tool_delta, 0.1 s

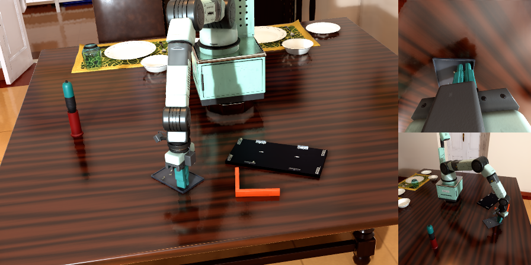R -110 925 1344, 0 100 0, -51 0 -86, 6. Camera 947, -3 49 87, 100 6 0

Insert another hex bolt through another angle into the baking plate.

R505492474500500496494
